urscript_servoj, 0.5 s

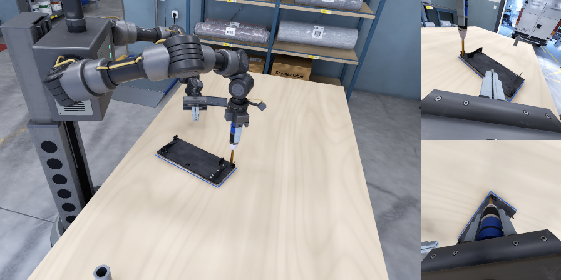R joints 113 16 -127 78 -64 28 -38, 615 -207 922, 0 0 -100, 17 -99 0, 35. L joints 79 36 -121 104 14 19 -113, 480 10 865, 0 -98 -22, -100 0 0, 2. Torso joints 663. Base. Camera 402 -1124 1575, 11 80 -59, 99 -9 6
servoj([1.9700, 0.2724, -2.2238, 1.3674, -1.1162, 0.4803, -0.6589]) # right
rq_move(173) # right
servoj([1.3841, 0.6206, -2.1153, 1.8066, 0.2525, 0.3361, -1.9739]) # left
rq_move(251) # left
set_torso([0.663])
set_base([0.000, 0.000, 0.0000])

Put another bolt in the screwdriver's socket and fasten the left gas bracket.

servoj([1.9839, 0.2766, -2.2178, 1.3737, -1.1245, 0.4899, -0.6596]) # right
rq_move(196) # right
servoj([1.3848, 0.6223, -2.1157, 1.8105, 0.2528, 0.3343, -1.9756]) # left
rq_move(255) # left
set_base([0.000, 0.000, -0.0001])
